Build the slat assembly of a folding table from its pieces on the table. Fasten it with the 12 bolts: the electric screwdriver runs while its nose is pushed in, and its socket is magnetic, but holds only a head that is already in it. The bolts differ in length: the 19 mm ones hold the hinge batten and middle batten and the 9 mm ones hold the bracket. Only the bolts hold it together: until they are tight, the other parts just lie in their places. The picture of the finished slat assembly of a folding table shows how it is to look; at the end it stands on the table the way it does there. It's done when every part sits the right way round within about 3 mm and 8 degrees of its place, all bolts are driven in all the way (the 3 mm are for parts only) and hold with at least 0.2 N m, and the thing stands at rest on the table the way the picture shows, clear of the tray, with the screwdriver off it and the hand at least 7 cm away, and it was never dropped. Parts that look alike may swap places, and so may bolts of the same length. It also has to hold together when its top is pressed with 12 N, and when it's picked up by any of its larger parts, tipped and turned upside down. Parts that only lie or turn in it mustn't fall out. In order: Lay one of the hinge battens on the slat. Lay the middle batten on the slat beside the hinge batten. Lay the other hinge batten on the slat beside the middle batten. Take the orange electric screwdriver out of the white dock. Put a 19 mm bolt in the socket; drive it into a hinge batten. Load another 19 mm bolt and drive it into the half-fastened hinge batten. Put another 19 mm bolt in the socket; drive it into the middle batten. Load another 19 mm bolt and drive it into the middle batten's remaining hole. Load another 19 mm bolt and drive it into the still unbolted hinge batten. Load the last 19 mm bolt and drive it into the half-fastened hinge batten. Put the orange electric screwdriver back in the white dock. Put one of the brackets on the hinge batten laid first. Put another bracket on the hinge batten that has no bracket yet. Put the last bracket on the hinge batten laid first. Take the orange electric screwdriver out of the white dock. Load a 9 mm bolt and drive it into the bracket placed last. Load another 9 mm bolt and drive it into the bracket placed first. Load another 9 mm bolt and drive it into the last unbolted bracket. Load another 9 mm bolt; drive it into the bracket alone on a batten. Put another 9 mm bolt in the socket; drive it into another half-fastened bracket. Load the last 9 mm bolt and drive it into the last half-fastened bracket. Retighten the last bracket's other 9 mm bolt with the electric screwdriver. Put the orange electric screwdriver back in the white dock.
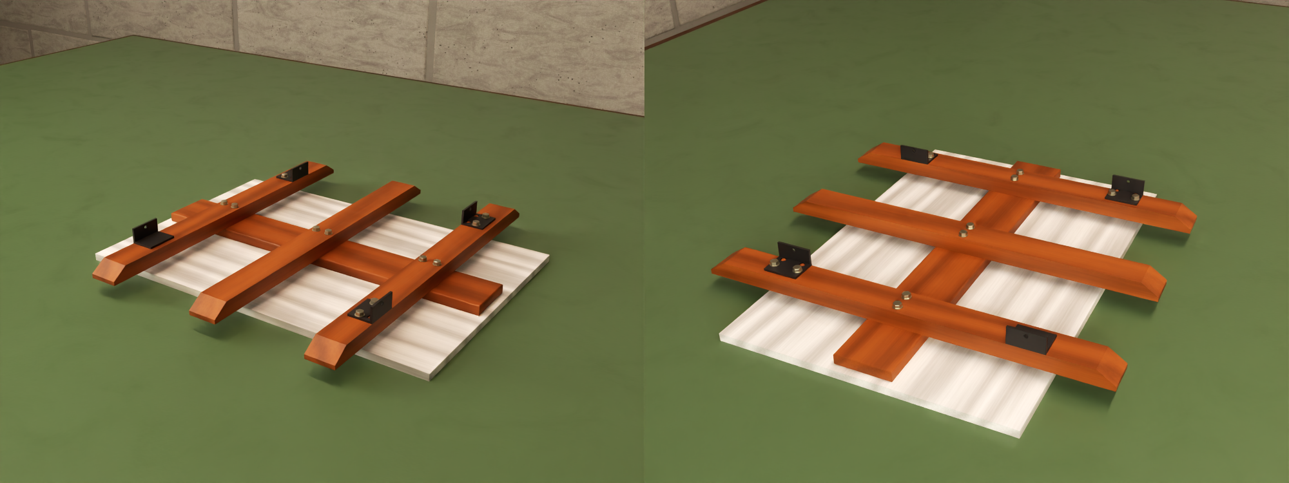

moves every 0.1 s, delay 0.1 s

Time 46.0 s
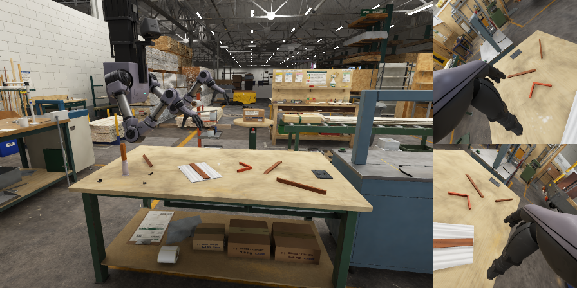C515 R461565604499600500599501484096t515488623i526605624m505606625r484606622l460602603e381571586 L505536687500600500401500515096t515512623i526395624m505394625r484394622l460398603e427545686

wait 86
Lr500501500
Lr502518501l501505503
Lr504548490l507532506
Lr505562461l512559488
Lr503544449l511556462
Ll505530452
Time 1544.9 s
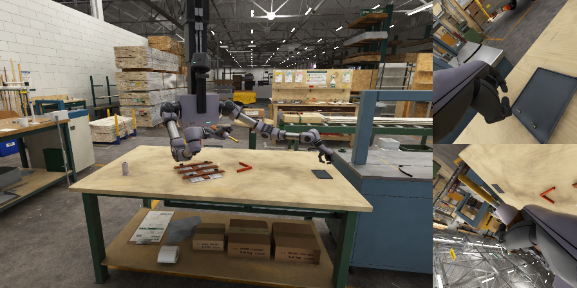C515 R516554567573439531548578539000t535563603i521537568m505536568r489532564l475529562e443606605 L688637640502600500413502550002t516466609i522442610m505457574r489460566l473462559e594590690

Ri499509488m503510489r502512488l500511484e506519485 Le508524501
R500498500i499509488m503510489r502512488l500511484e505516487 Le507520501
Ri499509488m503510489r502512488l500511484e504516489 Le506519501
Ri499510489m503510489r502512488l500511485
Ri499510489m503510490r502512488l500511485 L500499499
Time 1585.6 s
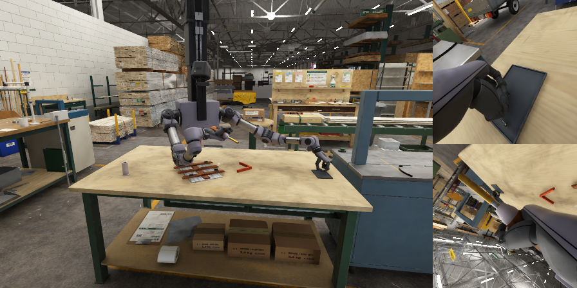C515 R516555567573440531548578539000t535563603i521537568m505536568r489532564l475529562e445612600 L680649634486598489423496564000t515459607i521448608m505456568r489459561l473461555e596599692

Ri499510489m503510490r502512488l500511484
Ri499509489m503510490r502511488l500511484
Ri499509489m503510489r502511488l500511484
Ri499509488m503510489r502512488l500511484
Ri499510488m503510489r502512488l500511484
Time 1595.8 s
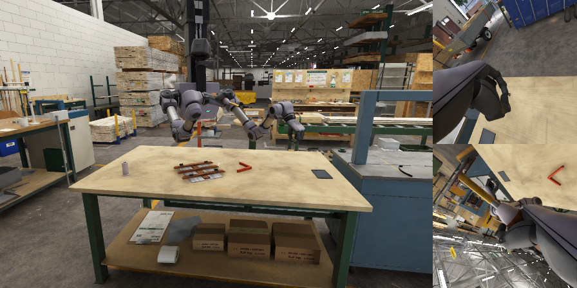C515 R516508567573440532548579539000t535563603i521537568m505536568r489532564l475529562e447571595 L611583584499600500449500586000t516459608i521448609m505456568r488459561l473462555e567585660

R500475500i499510489m503510490r502512488l500511484e491452522 L499475499e486442520
R500479500i499509488m503510489r502512488l500511484e491456522 L500480499e486445521
R500483500i499509488m503510489r502512488l500511484e491460522 L500484499e486450521
R500489501i499509488m503510489r502512488l500511484e492467522 L499490500e486456520
R500494501i499510489m503510490r502512488l500511484e492473520 L499494500e487463519
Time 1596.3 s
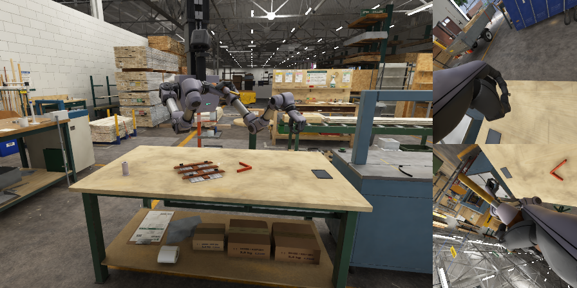C515 R516495567573440532548579539000t535563603i521537568m505536568r489532564l475529562e447557596 L611570584499600500449500586000t516459608i521448609m505456568r488459561l473462555e567571660

Ri499510489m503510490r502512488l500511484e493479518 Le489471517
R500499500i499510489m503510490r502512488l500511484e494483514 Le491477514
Ri499510489m503510490r502512488l500511484e495488510 Le493484510
Ri499510489m503510490r502512488l500511484
Ri499509489m503510489r502512488l500511484
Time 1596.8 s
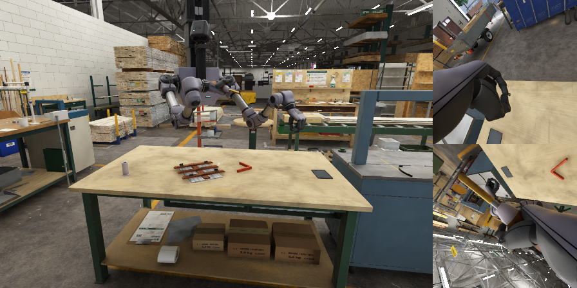C515 R516494567573439531548578539000t535563603i521537568m505536568r489532564l475529562e445553600 L611569584499600500449500586000t516459608i521448609m505456568r488459561l473462555e564564664

Ri499509488m503510489r502512488l500511484
Ri499509488m503510489r502512488l500511484 B498501505
Ri499510489m503510490r502512488l500511485 B492504519
Ri499510489m503510490r502512488l500511485 B485509538
Ri499510489m503510490r502512488l500511484 B478512555
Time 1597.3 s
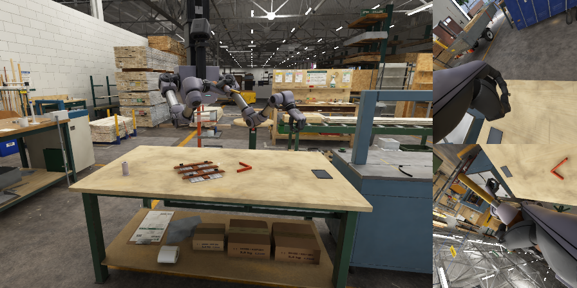C515 R518494569573440533547579540000t535563603i521537568m505536568r489532564l475529562e447553601 L613569587499600500448500585000t516459608i521448609m505456568r488459561l473462555e564564667

Ri499509489m503510490r502512488l500511484 L502500503 B474514564
Ri499509489m503510489r502512488l500511484 B472514567
Ri499509489m503510489r502512488l500511484 B474513562
Ri499510488m503510489r502512488l500511484 B480511550
Ri499510488m503510490r502512488l500511484 B487507533
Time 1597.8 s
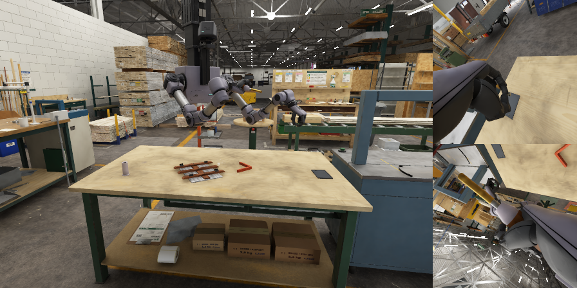C515 R544494598564439547538578549000t535563603i521537568m505536568r489532564l475529562e467552614 L633569637500600500431500572000t516459608i521448609m505456568r488459561l473462555e568564704

Ri499510489m503510490r502512488l500511485
Ri499510489m503510490r502512488l500511485
Ri499509489m503510489r502512488l500511484
Ri499509488m503510489r502512488l500511484
Ri499509488m503510489r502512488l500511484
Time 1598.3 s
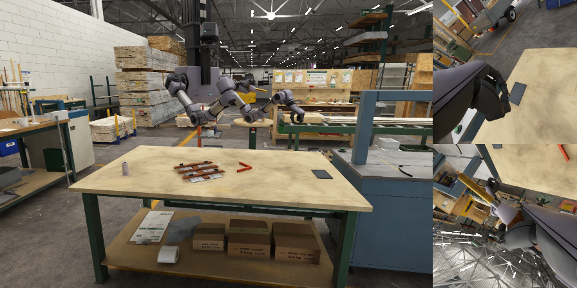C515 R550494606561440551535579551000t535563603i521537568m505536568r489532564l475529562e472552618 L635569650500600499427500568000t516459608i521448609m505456568r488459561l473462555e568564713

Ri499510489m503510490r502512488l500511484
Ri499510489m503510490r502512488l500511484
Ri499510489m503510490r502512488l500511484
Ri499509489m503510490r502512488l500511484
Ri499509489m503510489r502512488l500511484
Ri499509489m503510489r502512488l500511484
Ri499510488m503510489r502512488l500511485
Ri499510488m503510490r502512488l500511485
Ri499510489m503510490r502512488l500511484
Ri499510489m503510490r502512488l500511484
R500502501500500501500i499509489m503510489r502512488l500511484 L498501499499500501500
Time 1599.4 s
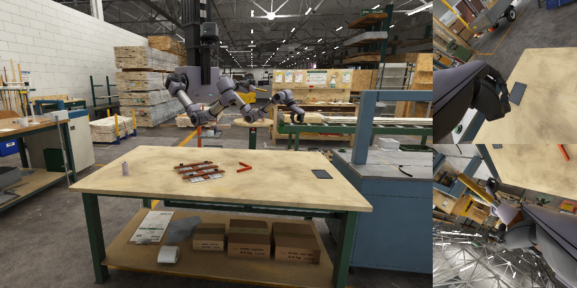C515 R550494606561440551535578551000t535563603i521537568m505536568r489532564l475529562e472552618 L636569650500600500427500568000t516459608i521448609m505456568r488459561l473462555e568564713

R498514503502500503500i499509488m503510489r502512488l500511484 L489506495497502503500
R496528506505500504500i499509488m503510489r502512488l500511484 L479512490494503506500
R495541510508500506500i499510489m503510490r502512488l500511484 L469520485491505510500
R494548514509500507500i499510489m503510490r502512488l500511485 L463524481489505512500
R495551514510500508500i499510489m503510490r502512488l500511485 L461527479488506512500
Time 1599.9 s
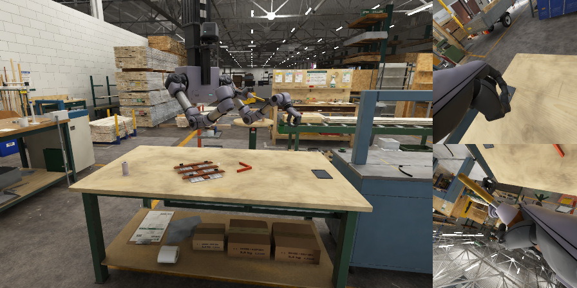C515 R548507609565439546530576558000t535563603i521537568m505536568r489532564l475529562e469559623 L626575645489599491430499571000t516459608i521448609m505456568r488459561l473462555e565567715

R495550512510499508500i499509489m503510490r502512488l500511484 L460528478488506512500
R495550511509499508500i499509489m503510489r502512488l500511484 L461529479488506512500
R495551510509500508500i499509488m503510489r502512488l500511484 L461529480488506512500
R495552510509500508500i499510488m503510489r502512488l500511484 L461530482488506512500
R494553510510500508500i499510489m503510490r502512488l500511484 L461529482488506513500
